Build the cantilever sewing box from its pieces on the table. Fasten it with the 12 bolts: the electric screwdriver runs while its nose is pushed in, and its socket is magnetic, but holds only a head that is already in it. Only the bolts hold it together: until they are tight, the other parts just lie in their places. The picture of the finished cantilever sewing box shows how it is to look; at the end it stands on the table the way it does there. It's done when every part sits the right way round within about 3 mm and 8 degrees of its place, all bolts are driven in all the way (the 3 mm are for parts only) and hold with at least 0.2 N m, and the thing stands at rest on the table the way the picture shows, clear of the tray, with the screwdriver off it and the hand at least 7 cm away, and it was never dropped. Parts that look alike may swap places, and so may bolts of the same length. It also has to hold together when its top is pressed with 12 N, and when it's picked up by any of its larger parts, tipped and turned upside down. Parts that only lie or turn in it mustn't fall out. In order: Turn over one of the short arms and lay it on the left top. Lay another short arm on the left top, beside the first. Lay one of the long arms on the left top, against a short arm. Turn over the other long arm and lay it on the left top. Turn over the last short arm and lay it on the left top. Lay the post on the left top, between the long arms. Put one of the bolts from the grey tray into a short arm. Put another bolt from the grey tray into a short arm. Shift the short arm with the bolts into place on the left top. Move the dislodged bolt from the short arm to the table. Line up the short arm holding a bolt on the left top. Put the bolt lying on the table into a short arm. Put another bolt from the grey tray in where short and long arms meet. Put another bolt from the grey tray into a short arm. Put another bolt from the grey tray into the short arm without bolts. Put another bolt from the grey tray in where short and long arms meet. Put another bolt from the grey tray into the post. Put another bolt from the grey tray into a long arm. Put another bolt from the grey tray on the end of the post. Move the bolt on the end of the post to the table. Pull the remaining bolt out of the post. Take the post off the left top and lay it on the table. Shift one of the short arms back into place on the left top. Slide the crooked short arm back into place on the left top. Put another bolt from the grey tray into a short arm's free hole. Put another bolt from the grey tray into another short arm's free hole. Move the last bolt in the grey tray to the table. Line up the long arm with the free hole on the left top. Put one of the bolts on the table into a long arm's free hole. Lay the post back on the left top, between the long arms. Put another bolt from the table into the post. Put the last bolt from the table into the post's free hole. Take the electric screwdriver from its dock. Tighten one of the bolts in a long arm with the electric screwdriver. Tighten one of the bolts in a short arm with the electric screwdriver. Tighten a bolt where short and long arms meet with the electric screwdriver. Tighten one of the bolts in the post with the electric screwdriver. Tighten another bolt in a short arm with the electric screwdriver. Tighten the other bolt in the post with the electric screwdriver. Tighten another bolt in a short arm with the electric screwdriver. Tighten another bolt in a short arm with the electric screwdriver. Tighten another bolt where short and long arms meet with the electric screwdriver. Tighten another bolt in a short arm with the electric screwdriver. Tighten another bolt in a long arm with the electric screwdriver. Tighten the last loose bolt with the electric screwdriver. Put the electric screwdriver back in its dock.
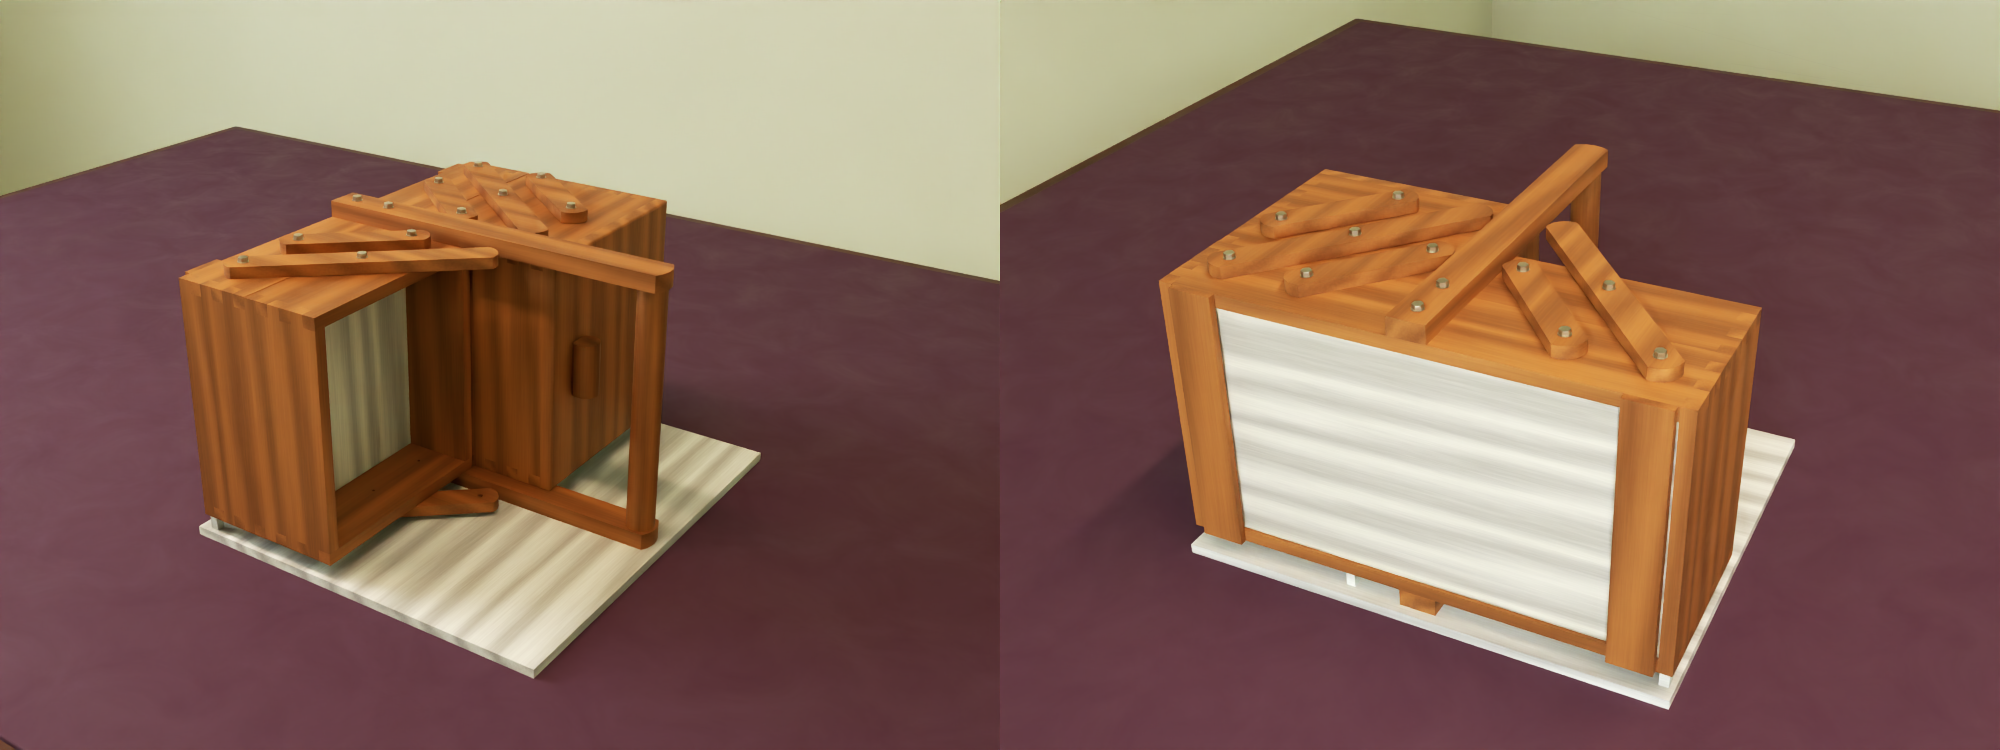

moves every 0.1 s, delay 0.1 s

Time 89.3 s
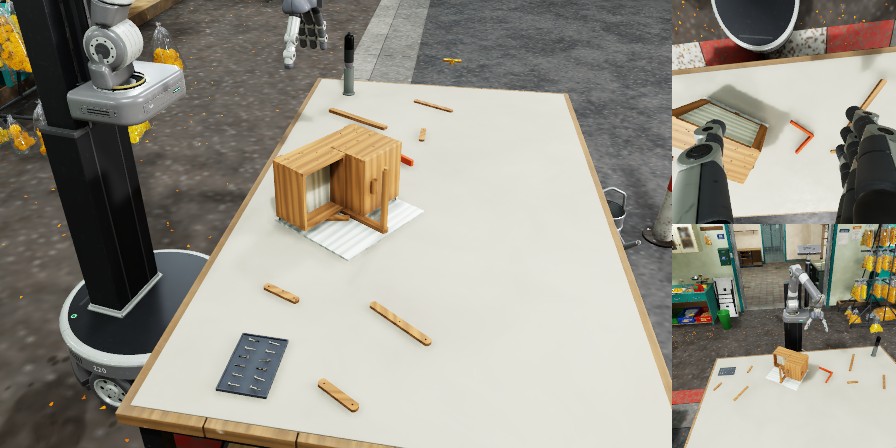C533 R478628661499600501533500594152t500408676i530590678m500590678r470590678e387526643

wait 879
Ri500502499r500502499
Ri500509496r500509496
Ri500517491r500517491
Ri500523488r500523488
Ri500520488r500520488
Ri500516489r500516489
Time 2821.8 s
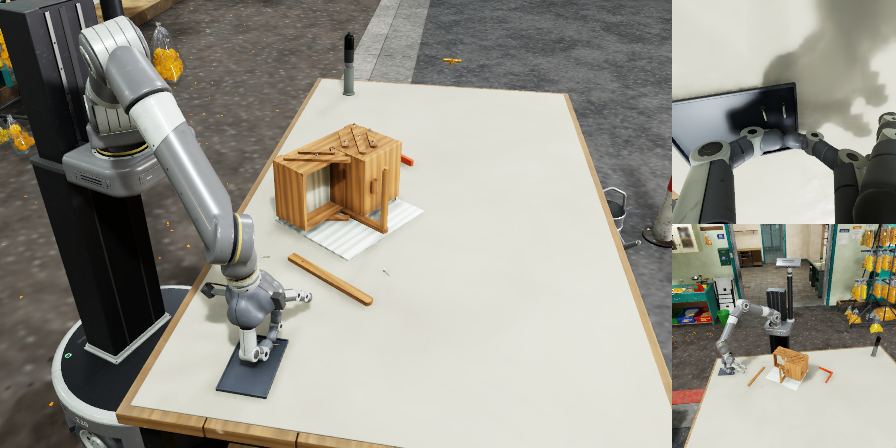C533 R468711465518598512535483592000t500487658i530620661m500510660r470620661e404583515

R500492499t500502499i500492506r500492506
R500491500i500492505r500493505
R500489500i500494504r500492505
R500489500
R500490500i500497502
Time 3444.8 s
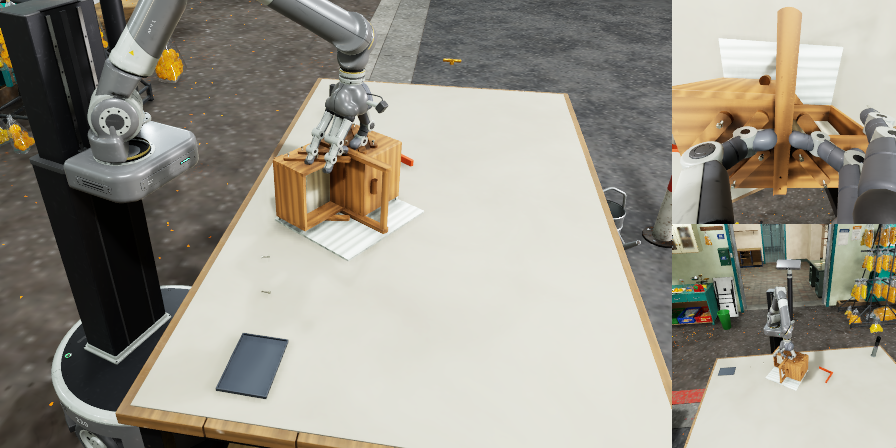C533 R509666583497600496431495428014t500479658i530605671m500516660r470605671e421559597

hold
hold
hold
hold
hold
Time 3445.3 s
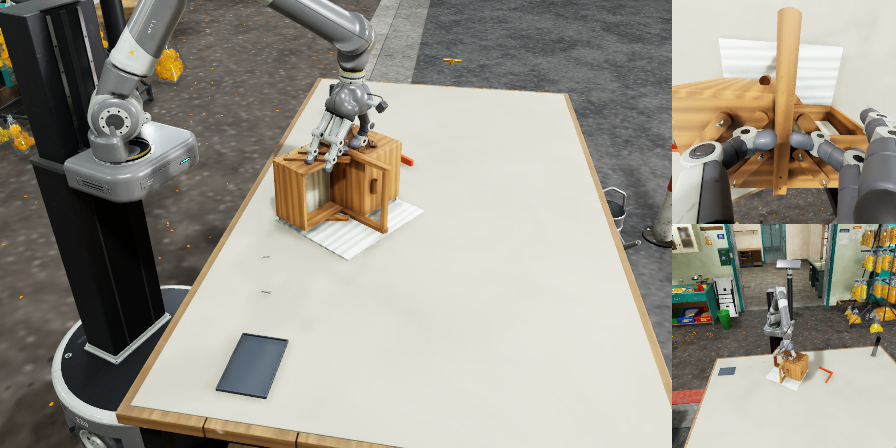C533 R509666583497600496431495428014t500479658i530605671m500516660r470605671e421559597

hold
hold
hold
hold
hold
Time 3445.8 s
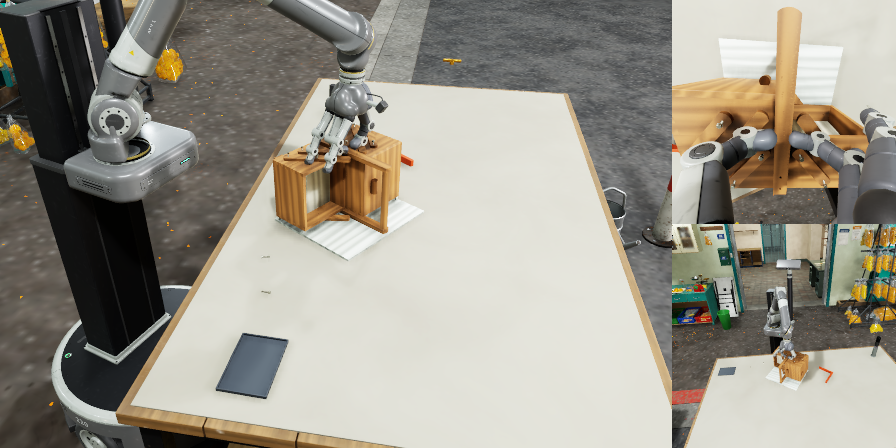C533 R509666583497600496431495428014t500479658i530605671m500516660r470605671e421559597

hold
hold
hold
hold
hold
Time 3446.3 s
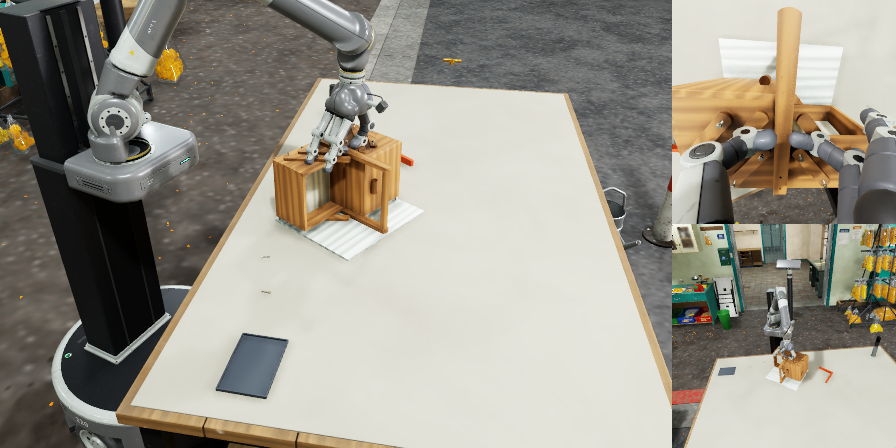C533 R509666583497600496431495428014t500479658i530605671m500516660r470605671e421559597

hold
hold
hold
hold
hold
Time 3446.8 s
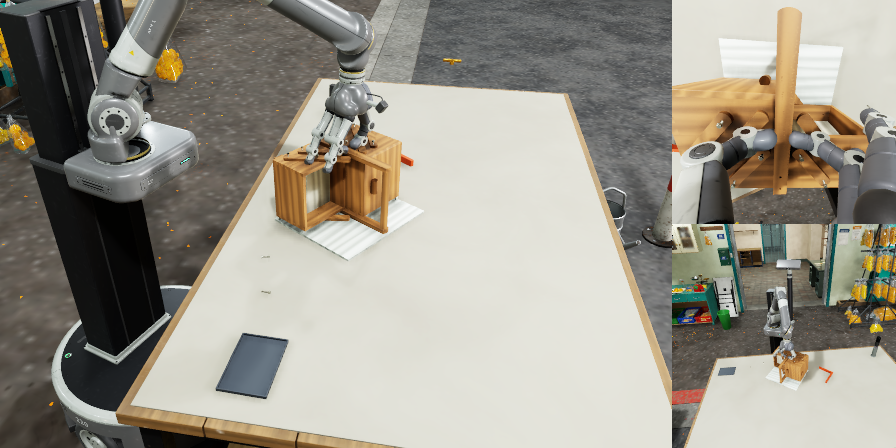C533 R509666583497600496431495428014t500479658i530605671m500516660r470605671e421559597

hold
hold
hold
hold
hold
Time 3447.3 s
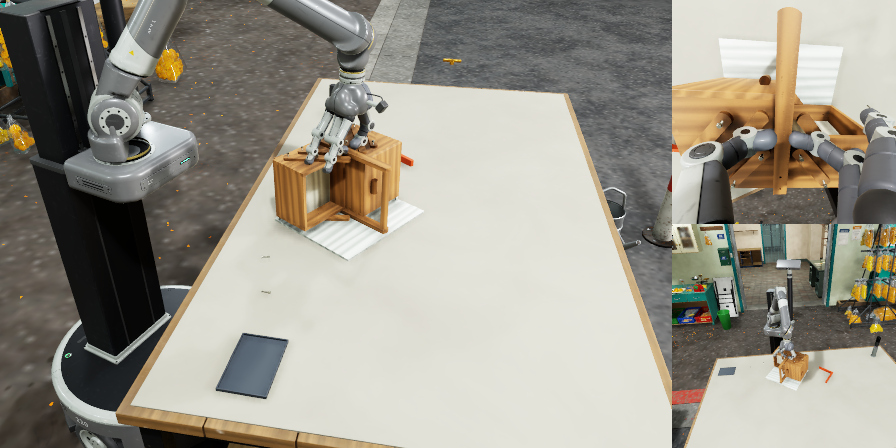C533 R509666583497600496431495428014t500479658i530605671m500516660r470605671e421559597

hold
hold
hold
hold
hold
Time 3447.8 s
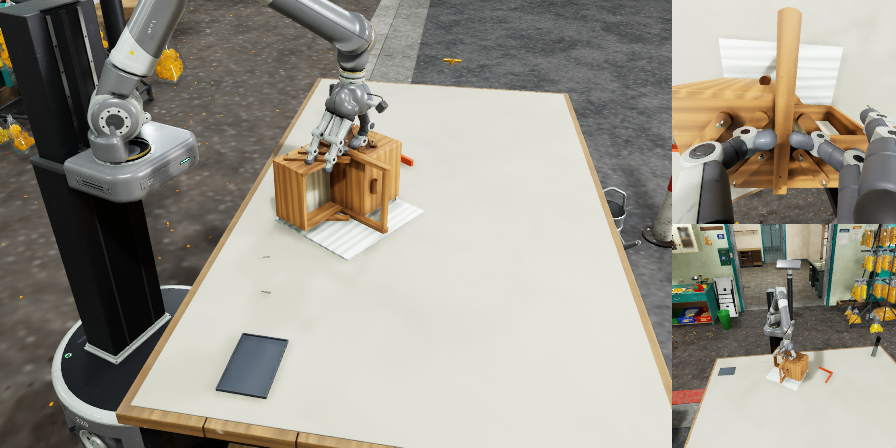C533 R509666583497600496431495428014t500479658i530605671m500516660r470605671e421559597

hold
hold
hold
hold
hold
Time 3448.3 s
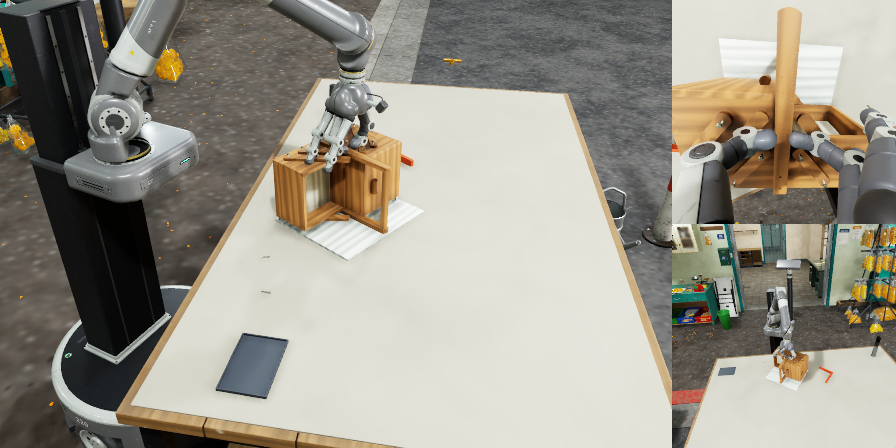C533 R509666583497600496431495428014t500479658i530605671m500516660r470605671e421559597

hold
hold
hold
hold
hold
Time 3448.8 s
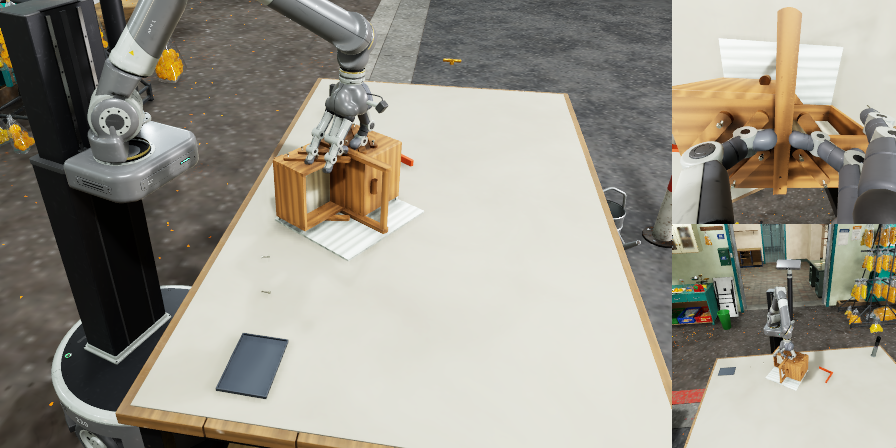C533 R509666583497600496431495428014t500479658i530605671m500516660r470605671e421559597

hold
hold
hold
hold
hold
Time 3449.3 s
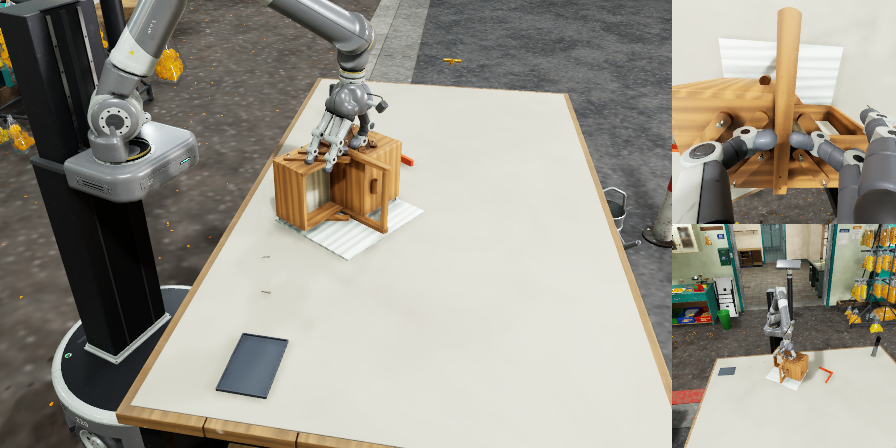C533 R509666583497600496431495428014t500479658i530605671m500516660r470605671e421559597

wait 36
Rm500497499
Rt500501500m500499500
Rt500499500m500501500
Rt500498500m500502500
Rt500497500m500503500
Rt500498500i500507496m500504500r500507496
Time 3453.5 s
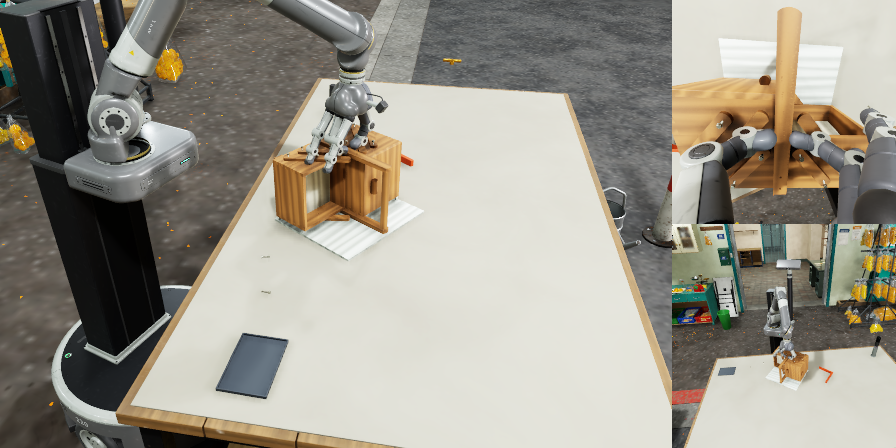C533 R509666583497600496431495428016t500479658i530605671m500517660r470605671e421559597

Ri500513492r500512493
Ri500515490r500513491
Ri500512491r500512491
Ri500507494r500508493
Ri500504496r500506495
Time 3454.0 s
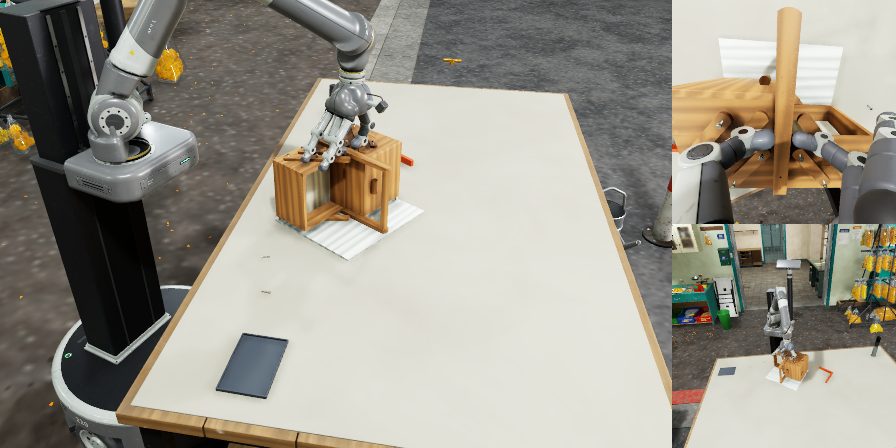C533 R509666583497600496431495428020t500477658i530621660m500521660r470620661e421559597

R500497500i500503497
R500494500
R499490500r500501499
R500487500
R500488500
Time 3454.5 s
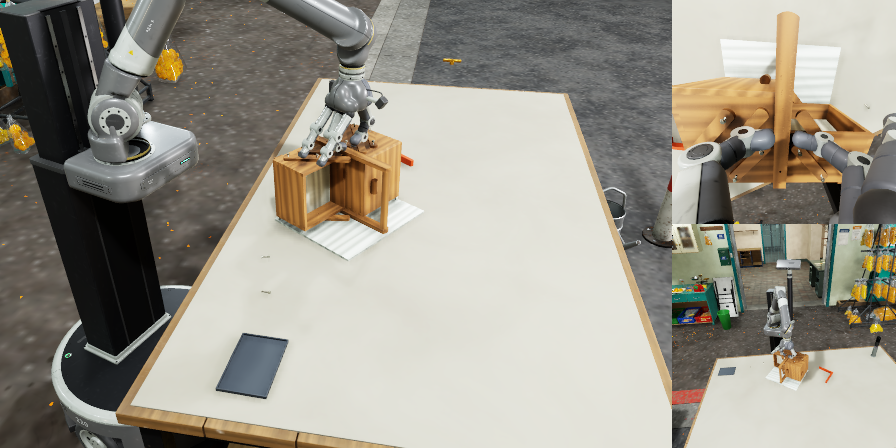C533 R509663583497600496431495428021t500477658i530624657m500521660r470624657e420559597

R500492500
R500496499
hold
hold
hold
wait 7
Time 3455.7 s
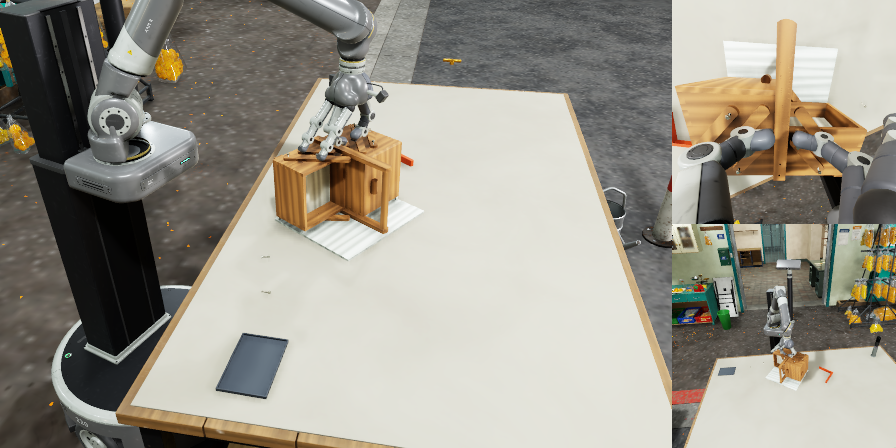C533 R509660583497600496431495428021t500477658i530624657m500521660r470624657e419558596

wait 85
R499499500
R500497500
R500494499500499500500t500505500m500495500
R498492496500495500500
R495492493501491500500m500495500
R492494488501485500500t500504500m500496500
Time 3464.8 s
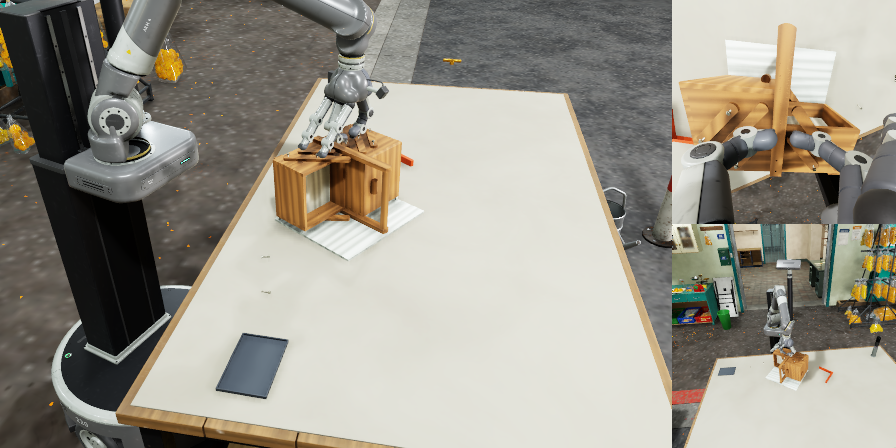C533 R508657582497600496435495424013t500480658i530624657m500517660r470624657e418557596

R490496484501478500500
R488498481501473500500t500499500
R487500478501471499500t500501499i500495504m500496498r500496504
R488501477501470500500t500501499i500493506m500496498r500494505
R488501476501470500500i500493506r500493506
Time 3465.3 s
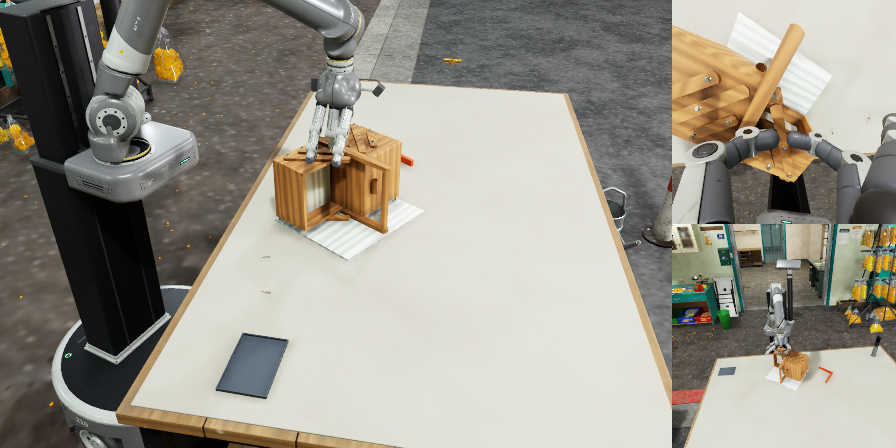C533 R503656572499600498478497403007t500482657i530622659m500512659r470623658e412554590

R488502477501470500500t500502499i500492506r500492506
R487502477501470500500t500501501i500506495m500503502r500505496
R487502477501469500500r500507494
R488503476500469500500
R487503476500470501500
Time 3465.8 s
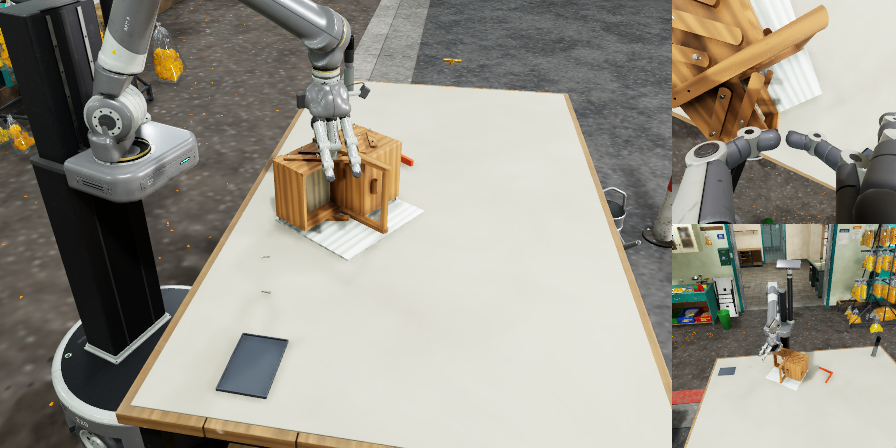C533 R496657559501600499537499407006t500484658i530623658m500513660r470623659e407552584

R486502477500470501500
R486503477500470500500
R486506477500470500500
R487511476500469500500
R487515476500469501500
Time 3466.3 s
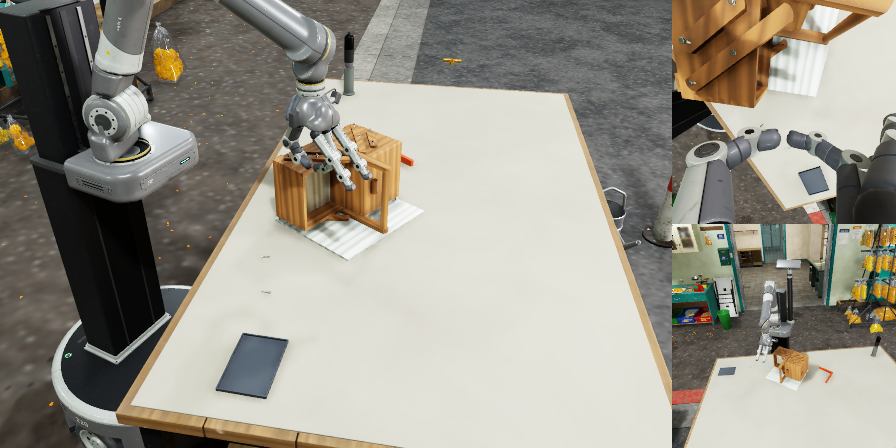C533 R489660547501600500583499444006t500484658i530625657m500513660r470624657e403551580

R487519477500470500500
R487523477500470500500
R487525477500470500500
R488526477501470499500
R487526476503470498500
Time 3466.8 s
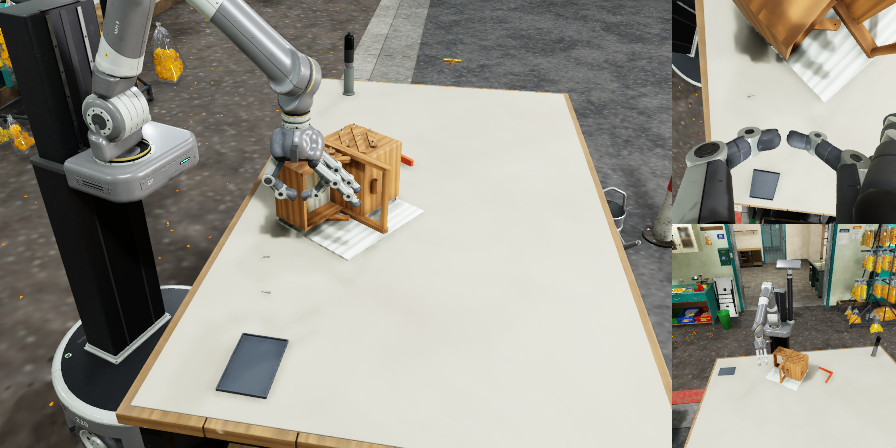C533 R481672534500600501600500501006t500484658i530625657m500513660r470624657e405552574

R486526477504470498500
R487525477504470499500
R488525478505470499500
R489526477505470499500
R488527476505470500500
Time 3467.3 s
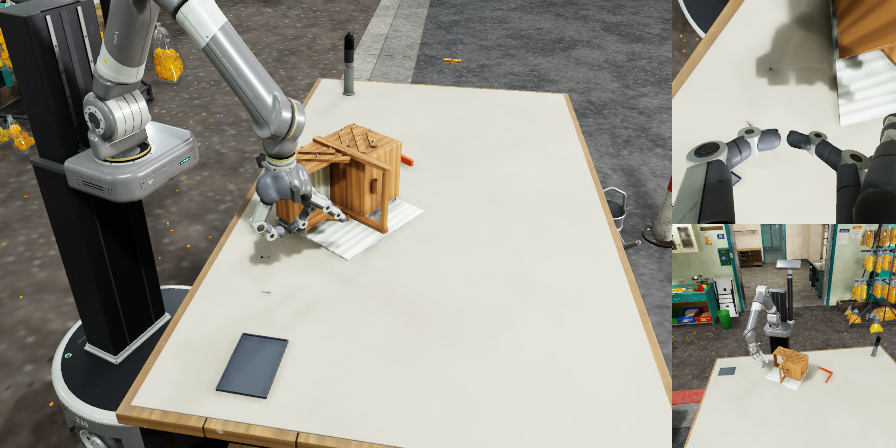C533 R473687522500600510583495556006t500484658i530625657m500513660r470625657e409557561

R489526477505471501500
R489525478505472502500
R489525479505472502500
R490525481504475502500
R492522485502481502500
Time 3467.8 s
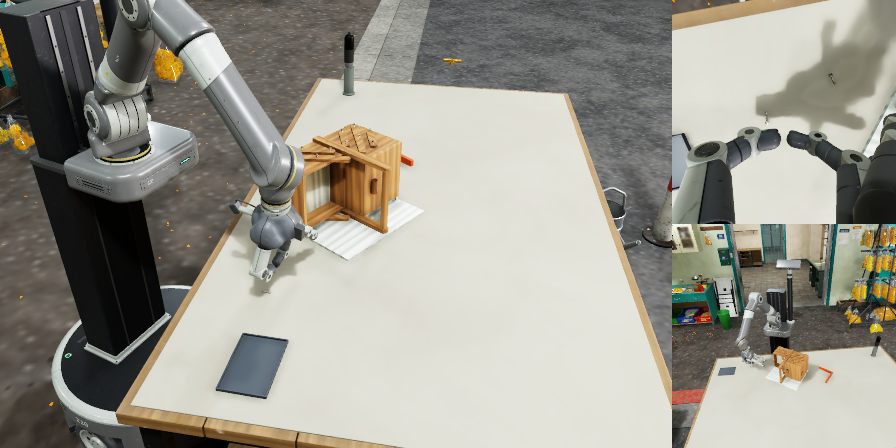C533 R466701510489598517540488591006t500484658i530625657m500513660r470624657e415567544

R495518490501486502500
R497512494501492501500
R499507497500497500500
R499503499
hold
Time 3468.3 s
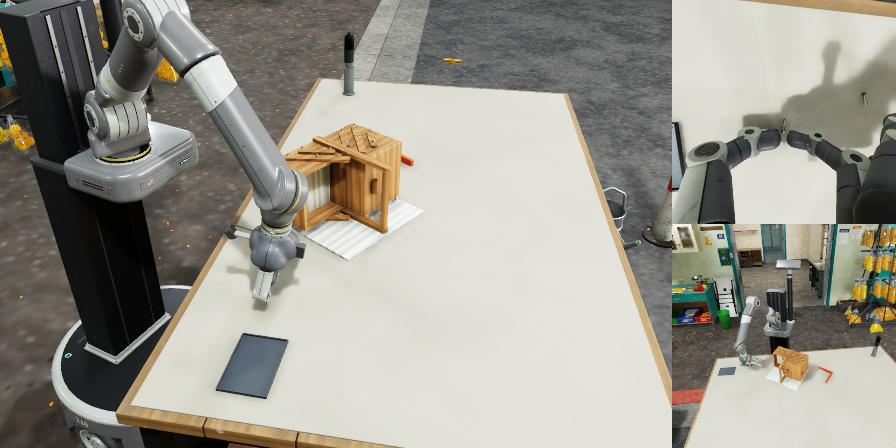C533 R464709506484597517523487596006t500484658i530625657m500513660r470625657e418574537

R500500500
hold
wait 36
R500502500500498500500
R500504500500497500500
R501505500500497500500
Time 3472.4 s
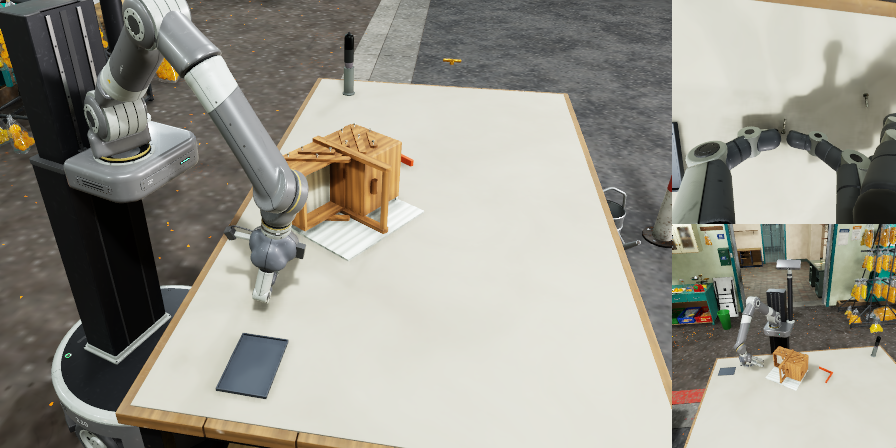C533 R464709505484597517521487597006t500484658i530625657m500513660r470625657e418574537

R501504501
R500504501
R499504500
R500503500
R500503500
